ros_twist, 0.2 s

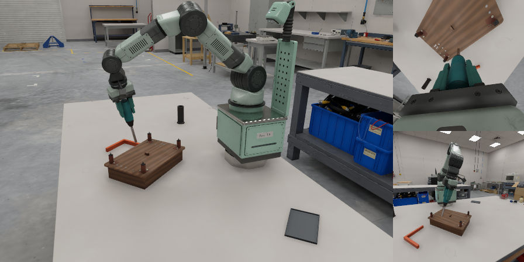R 512 -109 255, -20 -20 -96, 96 16 -23, 36. Camera 673 1123 659, -33 -87 -37, -94 35 1

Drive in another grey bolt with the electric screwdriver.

twist: {linear: {x: 0.109, y: 0.105, z: 0.034}, angular: {x: 0.33, y: -0.38, z: -0.01}}
gripper: {position: 0.000}
